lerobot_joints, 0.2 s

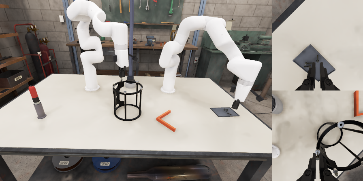R joints 32 -17 15 131 5 66 105, 319 -44 246, 0 1 -100, 88 47 0, 7. L joints -37 16 -9 123 4 42 4, 403 682 85, 0 0 -100, 80 -61 0, 10. Camera 1145 40 559, -89 1 -46, 0 100 3
{"right_j1.pos": 31.5, "right_j2.pos": -17.4, "right_j3.pos": 14.6, "right_j4.pos": 131.2, "right_j5.pos": 5.1, "right_j6.pos": 65.7, "right_j7.pos": 105.2, "right_grip.pos": 8, "left_j1.pos": -37.5, "left_j2.pos": 15.8, "left_j3.pos": -8.5, "left_j4.pos": 122.6, "left_j5.pos": 3.6, "left_j6.pos": 41.8, "left_j7.pos": 4.5, "left_grip.pos": 12}

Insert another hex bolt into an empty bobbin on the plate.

{"right_j1.pos": 31.5, "right_j2.pos": -17.3, "right_j3.pos": 14.7, "right_j4.pos": 131.6, "right_j5.pos": 5.1, "right_j6.pos": 65.2, "right_j7.pos": 105.2, "right_grip.pos": 0, "left_j1.pos": -37.5, "left_j2.pos": 15.8, "left_j3.pos": -8.5, "left_j4.pos": 122.6, "left_j5.pos": 3.5, "left_j6.pos": 41.8, "left_j7.pos": 4.5, "left_grip.pos": 12}
